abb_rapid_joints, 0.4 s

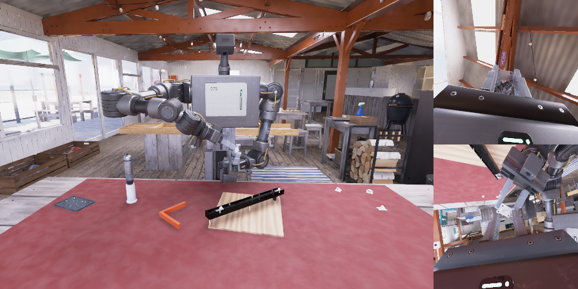R joints 84 39 -93 117 -33 21 67, 418 -25 287, -24 82 -52, -96 -29 -2, 27. L joints 1 -7 -61 86 66 53 -83, 406 10 262, 61 9 79, -79 9 60, 32. Torso joints 768. Base. Camera 1359 -188 527, -96 11 -24, 11 99 0
T_ROB_R: MoveAbsJ [84.5,39.3,-93.2,116.5,-33.1,20.8,66.6], vmax, fine, tool0;
T_ROB_R: g_MoveTo 27.1;
T_ROB_L: MoveAbsJ [0.9,-6.6,-61.3,86.4,65.9,53.0,-83.2], vmax, fine, tool0;
T_ROB_L: g_MoveTo 32.2;
Set_torso [768.5];
Set_base [0.0,0.0,0.0];

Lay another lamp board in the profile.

T_ROB_R: MoveAbsJ [84.0,38.5,-93.2,116.5,-33.0,20.0,66.6], vmax, fine, tool0;
T_ROB_L: g_MoveTo 30.2;
Set_base [0.1,0.0,0.0];
